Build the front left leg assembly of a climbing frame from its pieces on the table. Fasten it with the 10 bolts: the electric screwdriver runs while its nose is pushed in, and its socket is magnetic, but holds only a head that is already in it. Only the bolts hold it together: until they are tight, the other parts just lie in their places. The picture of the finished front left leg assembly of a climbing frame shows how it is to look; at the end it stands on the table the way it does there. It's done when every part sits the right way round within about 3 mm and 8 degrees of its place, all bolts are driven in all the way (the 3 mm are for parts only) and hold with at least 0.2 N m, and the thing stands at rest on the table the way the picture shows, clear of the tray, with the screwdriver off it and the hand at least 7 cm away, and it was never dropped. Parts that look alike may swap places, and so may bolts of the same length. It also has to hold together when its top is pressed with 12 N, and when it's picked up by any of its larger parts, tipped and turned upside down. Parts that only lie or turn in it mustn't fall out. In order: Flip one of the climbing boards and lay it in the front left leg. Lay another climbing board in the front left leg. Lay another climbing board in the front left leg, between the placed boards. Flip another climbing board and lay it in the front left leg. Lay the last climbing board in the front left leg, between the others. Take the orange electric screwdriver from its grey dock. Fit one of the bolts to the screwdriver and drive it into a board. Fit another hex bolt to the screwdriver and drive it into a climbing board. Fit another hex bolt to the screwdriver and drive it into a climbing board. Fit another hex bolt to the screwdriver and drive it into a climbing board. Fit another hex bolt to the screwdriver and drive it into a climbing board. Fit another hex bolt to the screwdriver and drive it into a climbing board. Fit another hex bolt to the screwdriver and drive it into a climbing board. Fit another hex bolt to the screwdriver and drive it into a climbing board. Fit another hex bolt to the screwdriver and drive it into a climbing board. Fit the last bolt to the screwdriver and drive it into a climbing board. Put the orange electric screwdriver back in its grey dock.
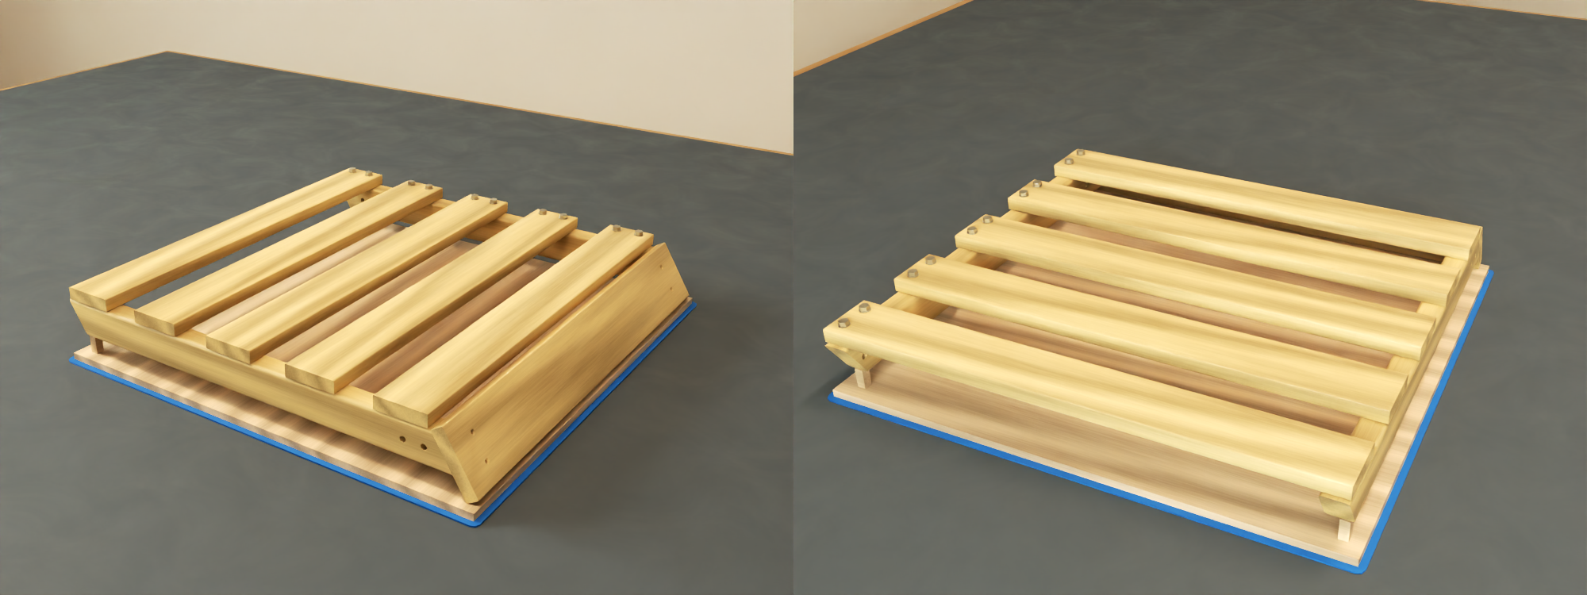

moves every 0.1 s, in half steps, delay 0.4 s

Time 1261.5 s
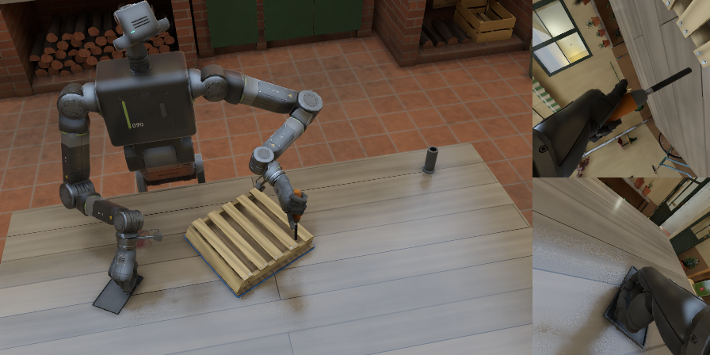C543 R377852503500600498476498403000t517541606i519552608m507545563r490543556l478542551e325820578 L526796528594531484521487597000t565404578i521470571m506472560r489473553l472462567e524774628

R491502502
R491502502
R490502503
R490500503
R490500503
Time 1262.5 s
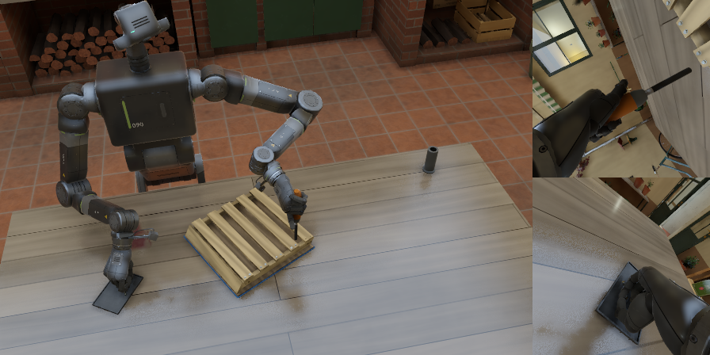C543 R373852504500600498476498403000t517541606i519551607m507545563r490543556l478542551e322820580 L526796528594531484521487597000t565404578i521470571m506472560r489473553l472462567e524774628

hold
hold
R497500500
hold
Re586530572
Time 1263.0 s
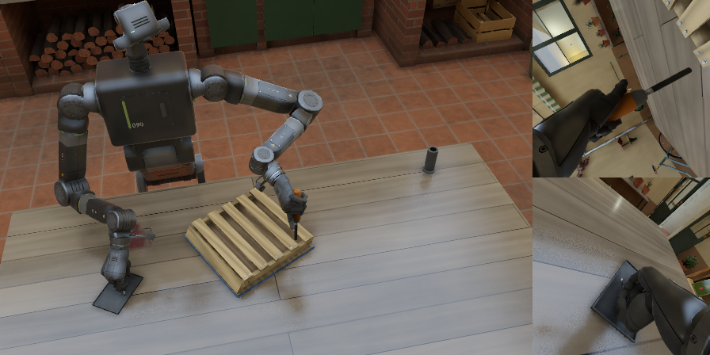C543 R371852505500600498477498403000t517541606i519551607m507545563r490543556l478542551e320820581 L526796528594531484521487597000t565404578i521470571m506472560r489473553l472462567e524774628

hold
R497504505501500502500
R496502498
hold
hold
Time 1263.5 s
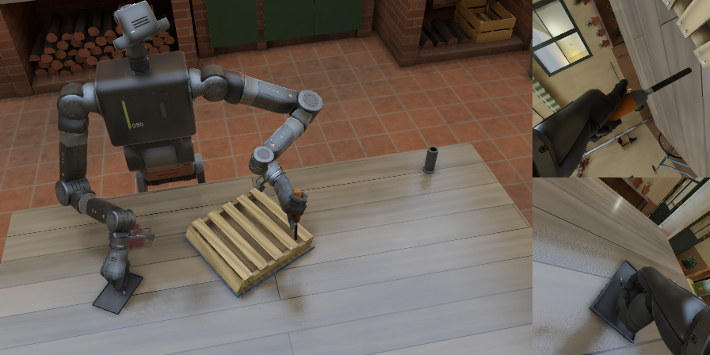C543 R371852504500600497477498403000t517541606i519551607m507545563r490543556l478542551e325822585 L526795528594531484521487597000t565404578i521470571m506472560r489473553l472462567e524774628

R500500500
R500496500e496500495
R500490500500498500500e486496486
R502484499500490500500t501502498i501499498m500500502r499499502l500499501e470492478
R502482499500476500500t500497500i499504500m499499504r500498507l501498505
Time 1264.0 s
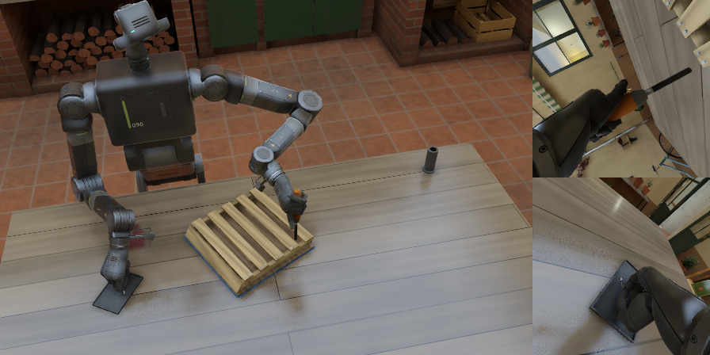C543 R371852505499600498477498403000t517541606i519551607m507545563r490543556l478542551e330823590 L526795528594531484521487597000t565404578i521470571m506472560r489473553l472462567e524774628

R502486499502458499500t500493501i499508501m499499510l501497506
R500490497502442499500m499500508r500499504l500499506
R500492497502432499500m500500507r500500502l500500504
R500494497503428497500m500500502r500500502
R502494496503426497500m500500502r500500502
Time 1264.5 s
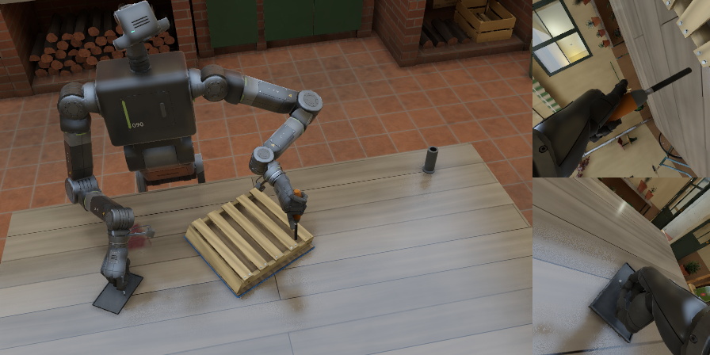C543 R372850505499600498485498401000t518541605i519553607m507544565r490542558l478540553e325822587 L526796528594531484521487597000t565404578i521470571m506472560r489473553l472462567e524774628

R501494494503426497500r500500502
R500494497502426496500
R500496497502426496500r500499501
R500496497502428496500r500499501
R500494497502426496500
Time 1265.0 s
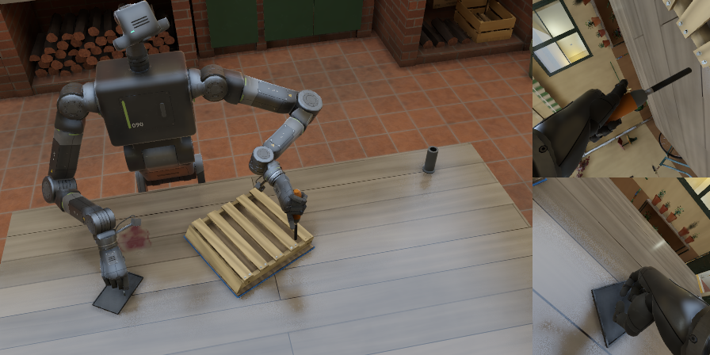C543 R373848503500600500542500409003t517534607i518560608m506543574r490541564l479539559e308816580 L526796528594531484521487597000t565404578i521470571m506472560r489473553l472462567e524774629

R500496497502426496500
R503498497502426496500
R503498497503426497500
R502498499503426497500
R502500499502426496500
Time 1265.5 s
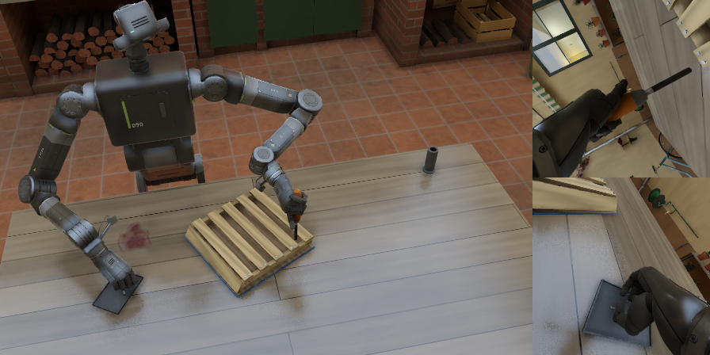C543 R375847502501600502588500453003t517534607i518560608m506544574r490540566l479539559e298804567 L526796528594531484521487597000t565404578i521470571m506472560r489473553l472462567e524774629

R501500502502426496500
R503498500500428497500
R501498502500426497500
R501500502500426497500
R501500502502426496500e558472454
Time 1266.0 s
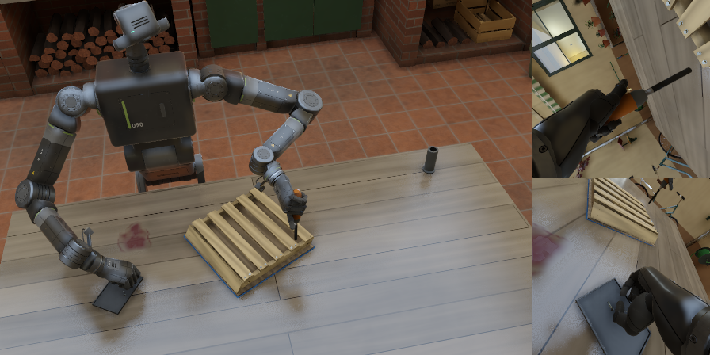C543 R378847502501600505598498517003t517534607i518560608m506544574r490540566l479539559e304799554 L526796528594531484521487597000t565404578i521470571m506472560r489473553l472462567e524774629

R498500501502426499500
R498498501502426499500
R498498501500426497500
R498498501502428496500
R500500503500432497500e547472475
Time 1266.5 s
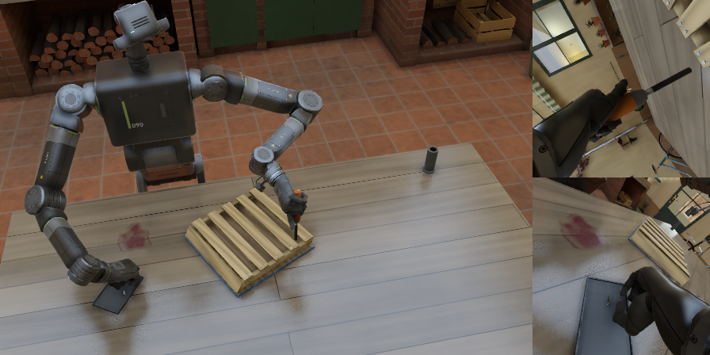C543 R379847504501600506568495574003t517534607i518560608m506544574r490540566l479539559e318794542 L526796528594531484521487597000t565404578i521470571m506472560r489473553l472462567e524774629

R500500503500438497500e536464474
R498498501500450497500
R498498501502468499500e518482488
R498500504500486500500
R498498501500496500500
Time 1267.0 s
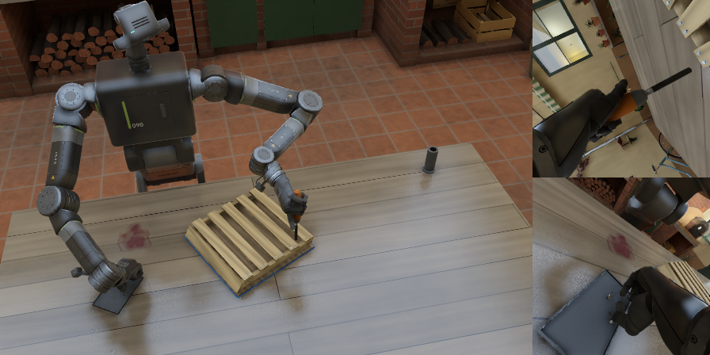C543 R379847506499600507510493599003t517534607i518560608m506544574r490540566l479539559e332787534 L526796528594531484521487597000t565404578i521470571m506472560r489473553l472462567e524774628

hold
R498498501
L498496501
hold
hold
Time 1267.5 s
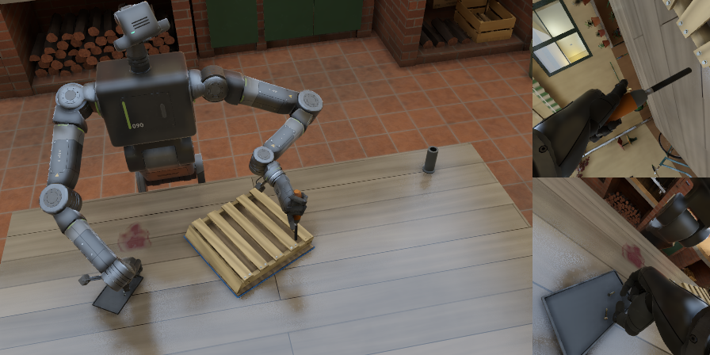C543 R378847507498600507484492598003t517534607i518560608m506544574r490540566l479539559e335783531 L526796528594531484521487597000t565404578i521470571m506472560r489473553l472462567e524775628

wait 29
R497498503500494500500
R497496505500484500500e501488494
R495496509498468501500e501476489
R491496515498450501500e502470486
R491496517500438500500e506464485
R491498520502432499500e507458484
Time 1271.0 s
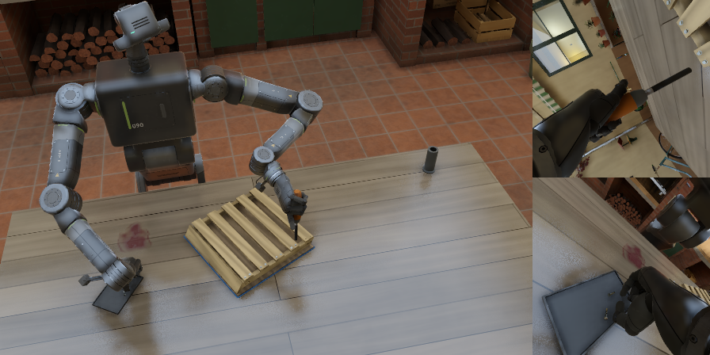C543 R378847507498600508481492598003t517534607i518560608m506544574r490540566l479539559e336783531 L526796528594531484521487597000t565404578i521470571m506472560r489473553l472462567e524774628

R491498517502438499500
R493500511502454499500
R495500507500474500500
R497498503500488500500
hold
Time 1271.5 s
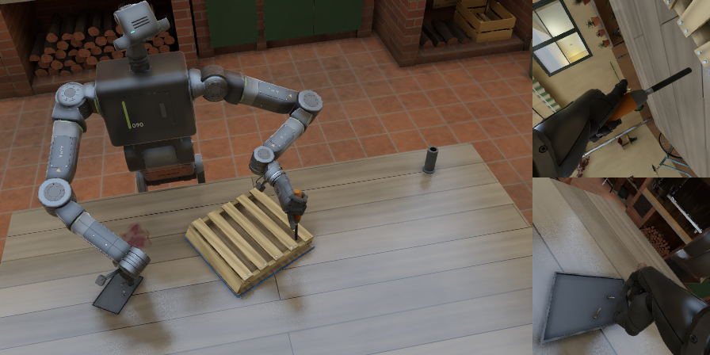C543 R376847511495600505437493577003t517534607i518560608m506544574r490540566l479539559e336775528 L526796528594531484521487597000t565404578i521470571m506472560r489473553l472462567e524774628

hold
hold
hold
hold
hold
hold
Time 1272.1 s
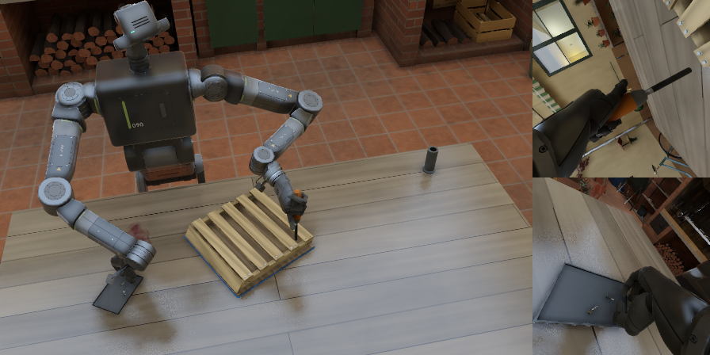C543 R375847512494600505425492565003t517534607i518560608m506544574r490540566l479539559e337773527 L526796528594531484521487597000t565404578i521470571m506472560r489473553l472462567e524774628

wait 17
R498500501
R496504498500496500500
R493508495500494500500
R488510492498490501500
R487514490498490501500e506496498
R489514493500492500500
R493512495500494500500
R496508498
R497506500
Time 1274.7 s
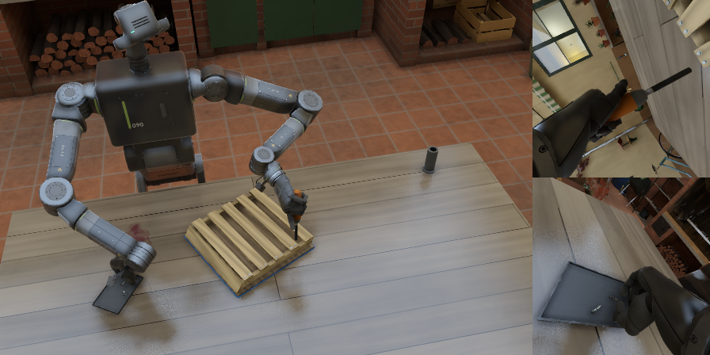C543 R374849511494600504422492562003t517534607i518560608m506544574r490540566l479539559e337774527 L526796528594531484521487597000t565404578i521470571m506472560r489473553l472462567e524774628

hold
R497500503
hold
hold
hold
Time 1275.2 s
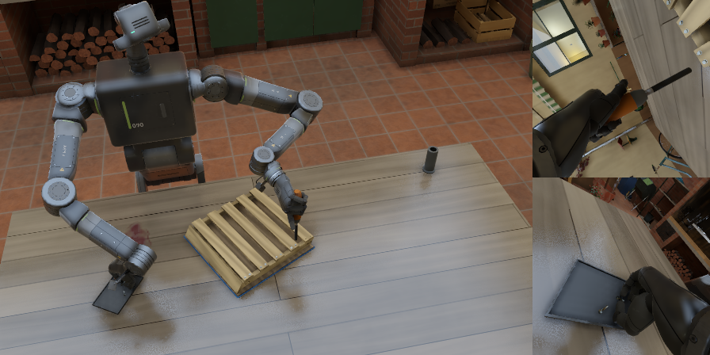C543 R372852510493600504419492559002t517534606i518560608m506544574r490540566l479539559e338774527 L526796528594531484521487597000t565404578i521470571m506472560r489473553l472462567e524774628

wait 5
Rt500501500i500498500
R498502501t500501499i500498499m500500499
Rt501504498i501496498m500500497r500500498l500500498
R498500501t501506498i501494497r500500497
Rm500500497r500500497l501500497
Rm500500497r500500497
Rt499496502i499504503m500500502r500500502l500500502
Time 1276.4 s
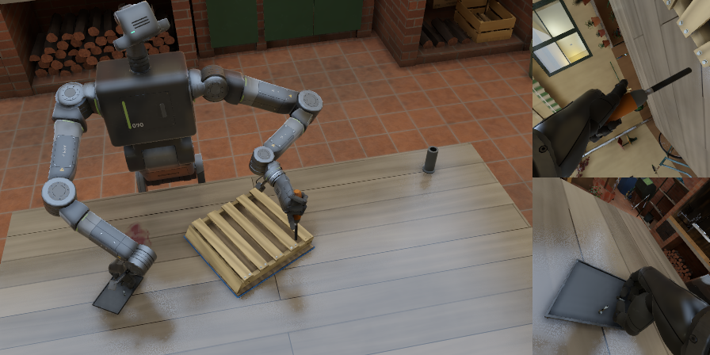C543 R372852510493600504419492559000t517535605i519558607m506544574r490540566l479539559e338774527 L526796528594531484521487597000t565404578i521470571m506472560r489473553l472462567e524774628

Rt499495503i499505503m500500502r500500502
Rr500501503
Rm500500502r500500502l500500501
hold
Rt499497501
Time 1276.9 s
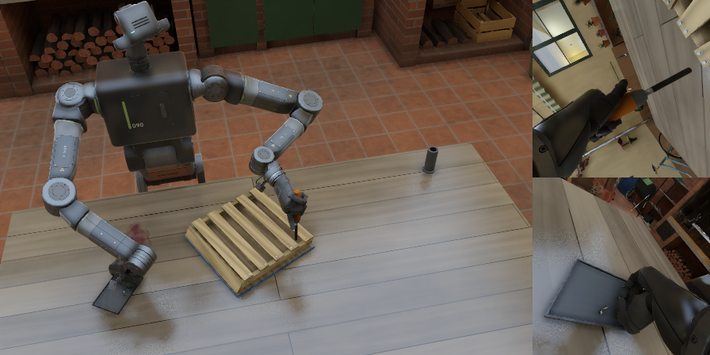C543 R372852510493600504419492559000t518538605i519555607m506543571r490540564l479539558e338774527 L526796528594531484521487597000t565404578i521470571m506472560r489473553l472462567e524774628

Rt500501501i500498500
Rt500504500i500495500
hold
Rt500504500i501495500
Rt500503500
Rt500499500i500499500
Rt500501498i500497498m500500499r500500498l500500499
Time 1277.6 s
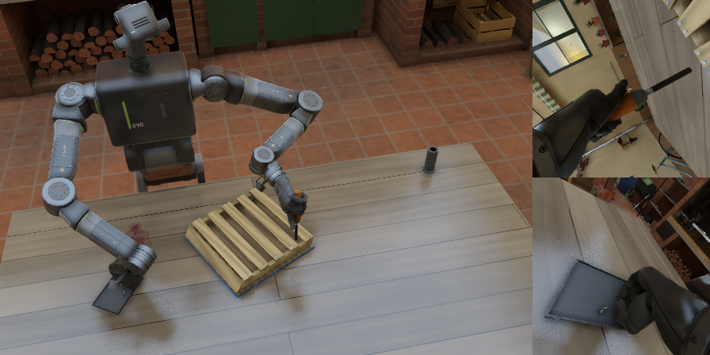C543 R372852510493600504419492559000t517539606i519555608m506543574r490540566l479539559e338774527 L526796528594531484521487597000t565404578i521470571m506472560r489473553l472462567e524774628

Rt501503497i501496497m500500497r500500497l500500497
Rt501503498i501497498
Rt501504498i501496498m500500497r500500497l501500497
Rm500500497r500500497l501501498
Rm500500497r500500497l501501498e493524511
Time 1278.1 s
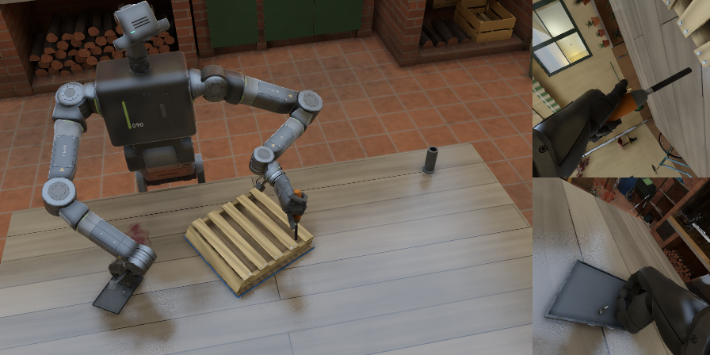C543 R372852510493600504419492559000t517540606i519553608m506543573r490540565l479539559e338774527 L526796528594531484521487597000t565404578i521470571m506472560r489473553l472462567e524774628

Rm500500497r500500497l500501498
Rt500503499i500497499m500500497r500501498
Rm500501498
Rr499502499
Ri501496498
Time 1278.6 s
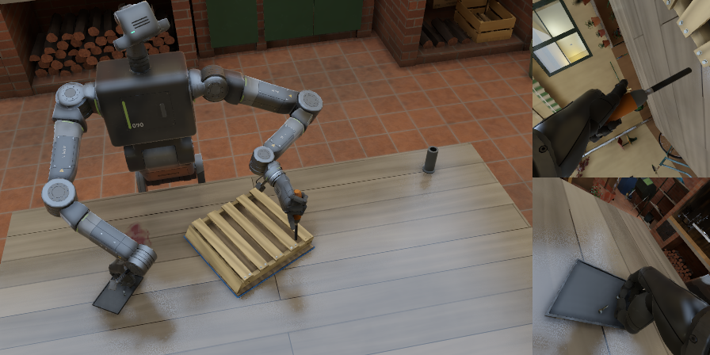C543 R372852510493600504419492559000t518540605i520553607m506544568r490540561l479540555e338775528 L526796528594531484521487597000t565404578i521470571m506472560r489473553l472462567e524774628

hold
Rt501504499l500501499
Rt501504498m500500499r500501499
Rt501503499
Ri500497498
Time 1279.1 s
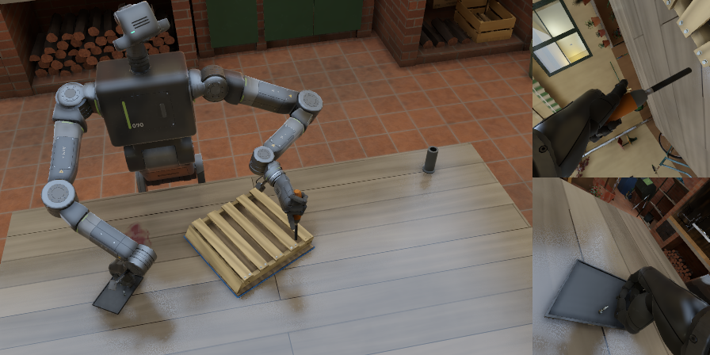C543 R372852510493600504419492559000t517540605i519553608m506544566r490542559l479540553e338777528 L526796528594531484521487597000t565404578i521470571m506472560r489473553l472462567e524774628

Rm500500501r500499501l500499501
R498498501
R498494501m500500502e502490496
R498488501500502500500
R497482500500506500500
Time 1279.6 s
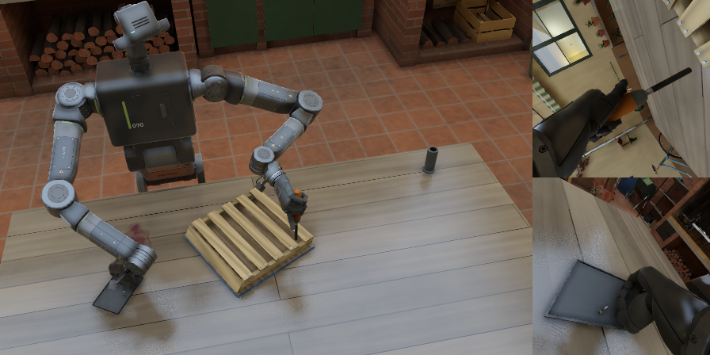C543 R372852510493600504419492559000t518540605i519553608m506544565r490543558l478541553e337777528 L526796528594531484521487597000t565404578i521470571m506472560r489473553l472462567e524774628

R497482500500520497500i501496498
R499486498499536496500t501504498i501495497m500500499r500501499
R497490500499554493500t501505498m500500498l501501499
R496492498501564492500i501494497m500500497r500501498l500501498
R496494495504570492500r500501498
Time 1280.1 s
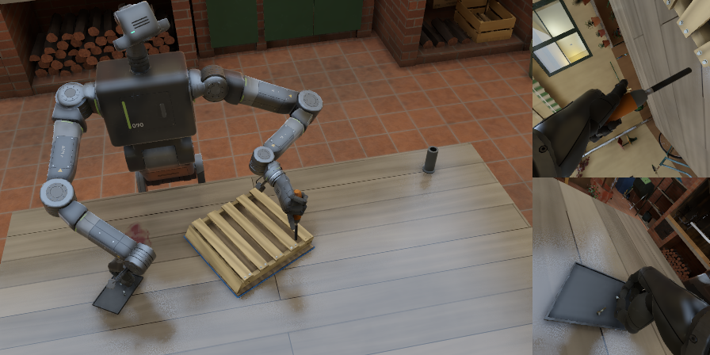C543 R372850510493600504421492561000t518540606i519553608m506544567r490541559l478540553e337775528 L526796528594531484521487597000t565404578i521470571m506472560r489473553l472462567e524774628

R496494495504572492500t500505497m500501498e465506508
R496494495504572492500
R495494497507572492500t500506497r500500499
R495494497509574492500
R493492495509574492500
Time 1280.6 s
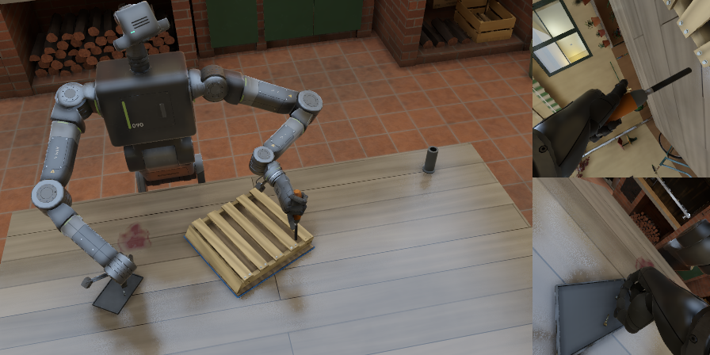C543 R374848508502600507462494592000t518540606i520552608m506544564r490543557l478541552e331777529 L526796528594531484521487597000t565404578i521470571m506472560r489473553l472462567e524774628

R495494497509572492500e438510522 L497490503
R494496499509570492500 L496484501
R495494497512570493500t501505497 L485476494
R495494497514570492500l500501499 L469468484500502503500
R495494497515570493500 L445470470498504504500
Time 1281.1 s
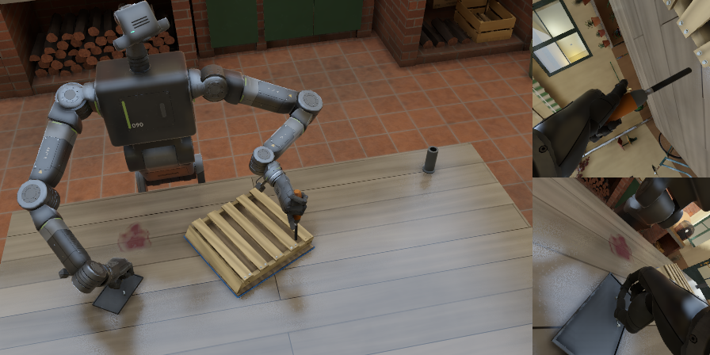C543 R374846506513599508526489596000t518540606i520552608m506545563r490543556l478541551e319780532 L526796528594532484521487597000t565404578i521470571m506472560r489473553l472462567e524774629

R495494497518570493500e437506540 L423476459497504505500
R495494497519570492500 L406486447495506509500
R492496496519570492500 L397492442494510512500
R493498498522568490500 L397500442491516515500
R493498498524568486500 L398504449489518519500
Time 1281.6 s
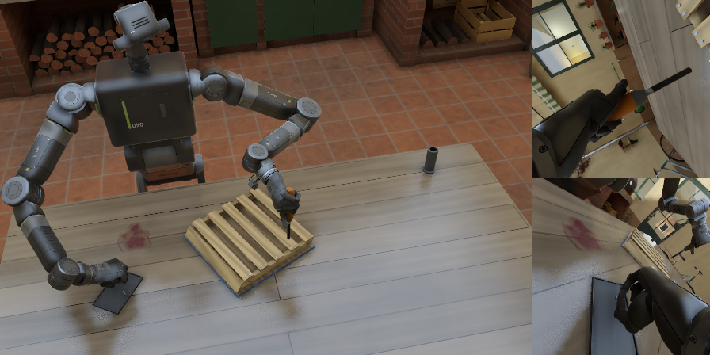C543 R373845503523597509576477560000t518540606i520552608m506545563r490543556l478542551e304783541 L518790523593533482523488597000t565404578i521470571m506472560r489473553l472462567e522779623

R493500498526566482500e458508549 L397508457488520520500
R493500498528562480500 L397510464488520520500
R495500497532560479500 L394512477489520522500
R495500497535560480500 L389512483488520523500e453534476
R495500497538558480500 L387510493488520523500
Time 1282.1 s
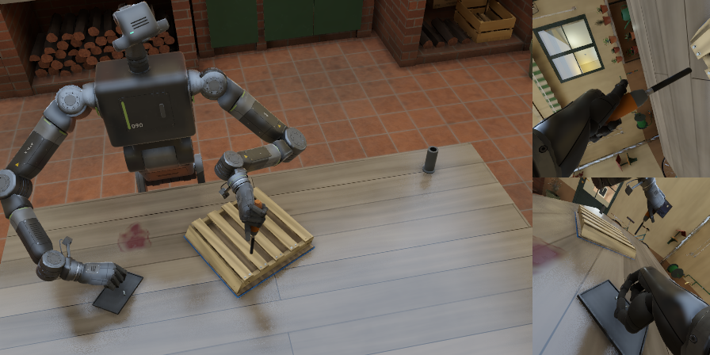C543 R371844501538592510593462499000t518540606i520552608m506545563r490543556l478542551e290785552 L492791508585542469535499594000t565404578i521470571m506472560r489473553l472462567e509795604

R495502497541556480500 L388512498489520522500
R496502498543556481500e487516538 L386514504489520522500
R496500498546552481500 L391518508488520520500
R497502500549548481500t502505497e490504523 L393522507488520520500
R497502500549546481500 L395528500489520522500
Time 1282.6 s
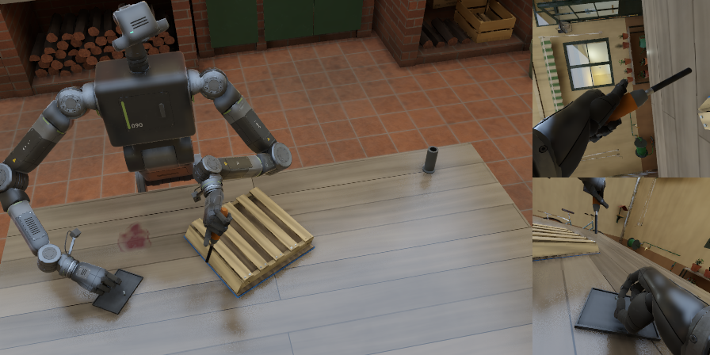C543 R369845499559580511569457441000t518540606i520552608m506545563r490543556l478542551e282788563 L463794502570552451549516586000t565404578i521470571m506472560r489473553l472462567e496804597

R499500498546540484500 L399538486488520523500e457524507
R497500500538532487500 L407546477488522523500
R499500498527520492500 L412554470488522523500
R503500500516510495500 L415556468489522522500
L425552473491516517500
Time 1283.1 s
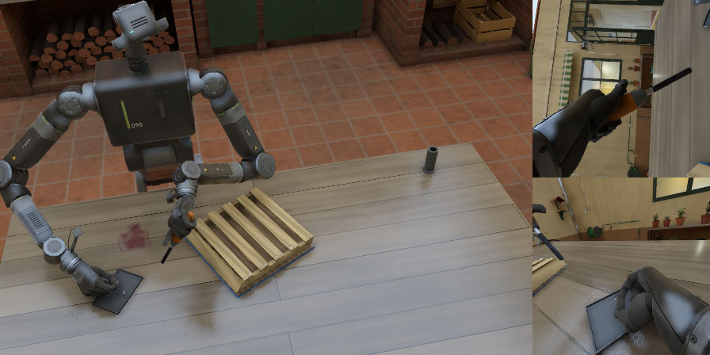C543 R366847499577563511528483406000t519540606i520552608m506545563r490543556l478542551e280789570 L434801502549557434559534574000t565404578i521470571m506472560r489473553l472462567e482813598

R501498502501502502500 L435548480493512513500
L456536489496508508500
L476522496
L493508498
hold
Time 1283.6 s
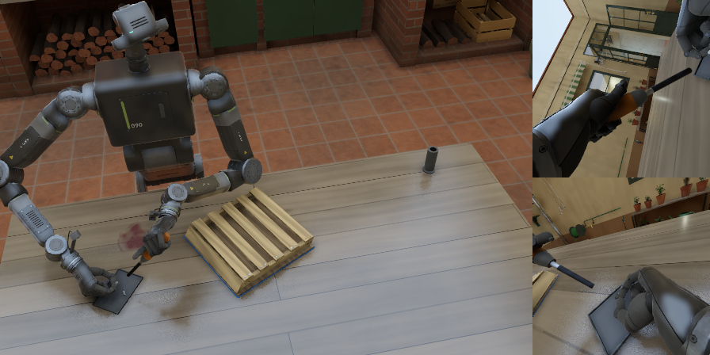C543 R366848499582557511515498401000t519540606i520552608m506545563r490543556l478542551e278786567 L411815494528557423562551560000t565404578i521470571m506472560r489473553l472462567e470819600

hold
hold
hold
Re502510509
hold
Re504520517
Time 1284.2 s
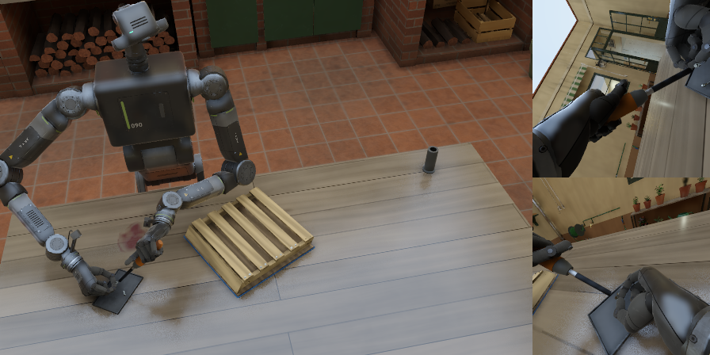C543 R366848499581557511514498401000t519540606i520552608m506545563r490543556l478542551e278785567 L406820493525556421563552557000t565404578i521470571m506472560r489473553l472462567e464820601

Re506526523
Ri500494496e508530527
Re510530525
R503498500e513534528
Ri501495496e518538532
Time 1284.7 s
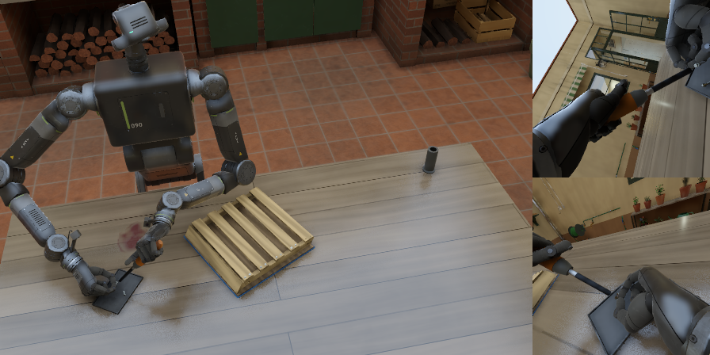C543 R366848499581557511514498401000t519540606i520552608m506545563r490543556l478542551e278787569 L406820493525556421563552557000t565404578i521470571m506472560r489473553l472462567e464820601

Re523542535
Re528546539
Ri501495497e535550541
Re542550540
Rt500505498e552552540
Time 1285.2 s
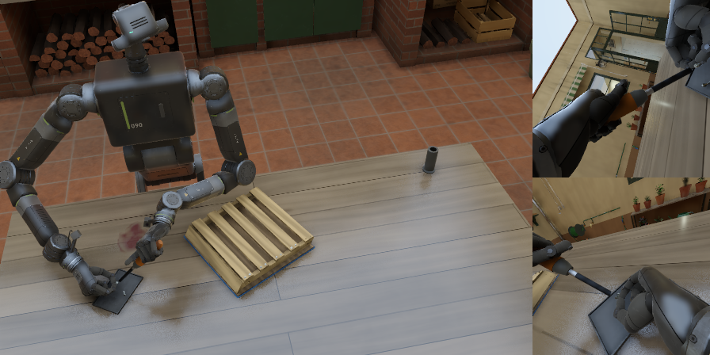C543 R366847499581557511514498401000t519540606i519552608m506545563r490543556l478542551e281795576 L406819493525556421563553557000t565404578i521470571m506472560r489473553l472462567e464820601

Re554548536 L501498502
hold
R500498500t500505497
hold
hold
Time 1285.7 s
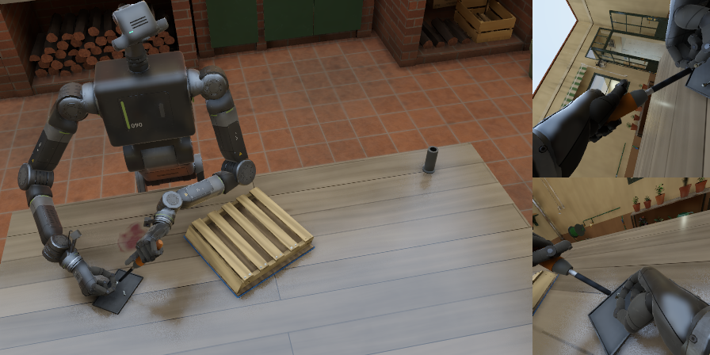C543 R366848499581557511514499401000t519540606i519552608m506545563r490543556l478542551e291808587 L406819493525556421563552557000t565404578i521470571m506472560r489473553l472462567e464820601

hold
hold
R503498500 Le512494490
Le527484473
Le542476459
L503498500e545470454
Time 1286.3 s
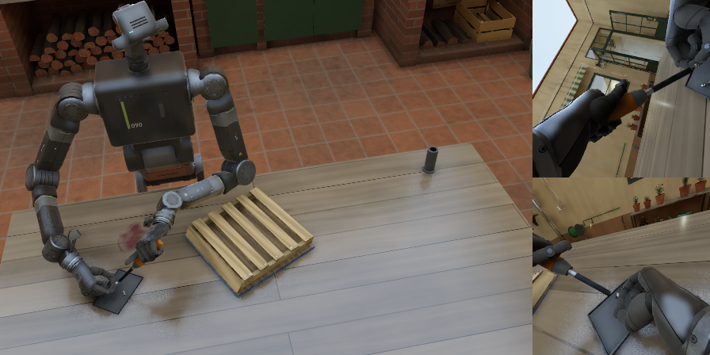C543 R366848499581557511514499401000t519540606i519552608m506545563r490543556l478542551e295811589 L406819493525556421563552557000t565404578i521470571m506472560r489473553l472462567e464820601

Le541468452
Le530472461
hold
hold
hold
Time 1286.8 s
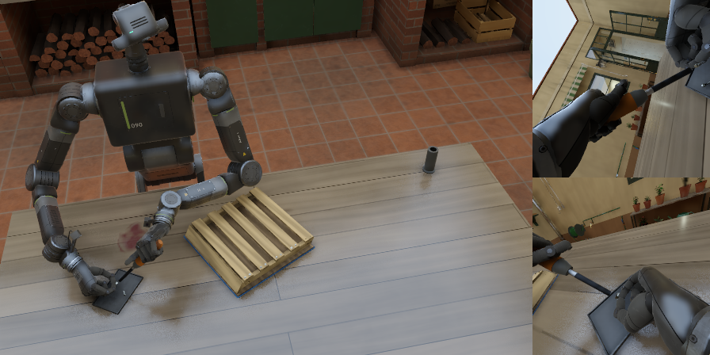C543 R366848499581557511514499401000t519540606i519552608m506545563r490543556l478542551e295811589 L406820493525556421563553557000t565404578i521470571m506472560r489473553l472462567e471816594

hold
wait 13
Rt499505497
hold
hold
hold
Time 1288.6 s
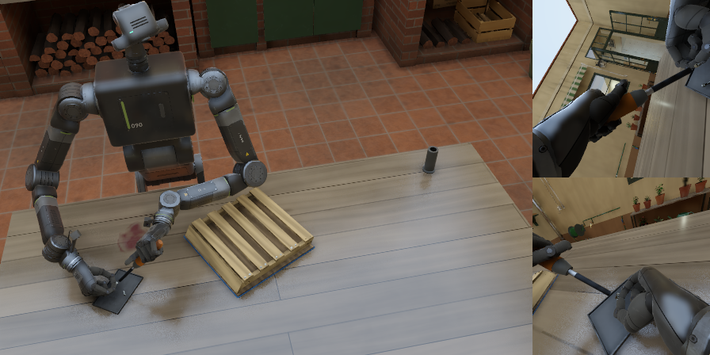C543 R366848499581557511514498401000t519540606i519552608m506545563r490543556l478542551e295811589 L406819493525556421563552558000t565404578i521470571m506472560r489473553l472462567e475813589

hold
hold
L498500501
L494502502
L493504503
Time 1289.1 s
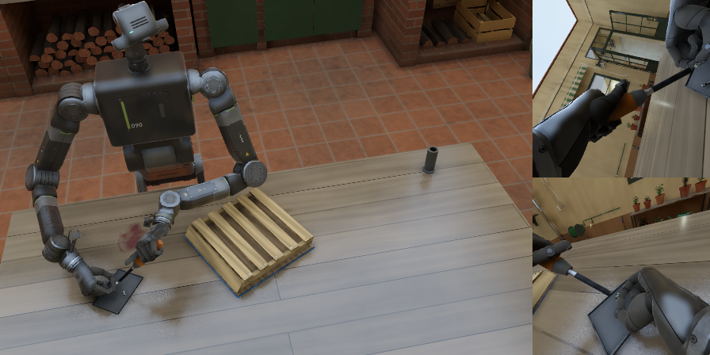C543 R366848499581557511514498401000t518540606i519552608m506545563r490543556l478542551e295811589 L406819493525556421563552558000t565404578i521470571m506472560r489473553l472462567e475813589

L494504502
hold
L498500501
hold
hold
hold
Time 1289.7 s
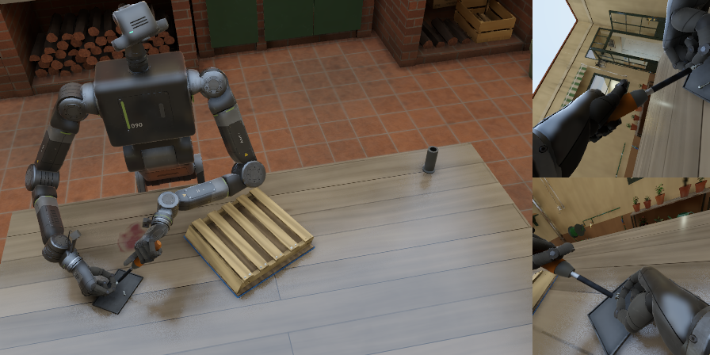C543 R366848499581557511514498401000t518540606i519552608m506545563r490543556l478542551e295811589 L404821493525556421563552558000t565404578i521470571m506472560r489473553l472462567e474813589

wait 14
L499498498
L497498500
L498498501
L501500502
L503500500
L503500500
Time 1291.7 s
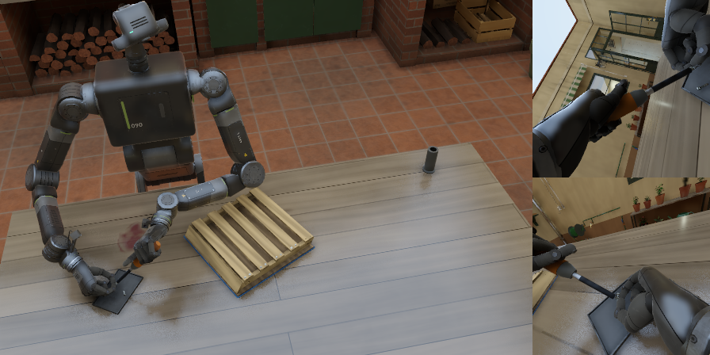C543 R366848499581557511514498401000t518540606i519552608m506545563r490543556l478542551e295811589 L404821493525556421563552557000t565404578i521470571m506472560r489473553l472462567e473813589

L502498499
hold
L500494500
L500494503
L498496504
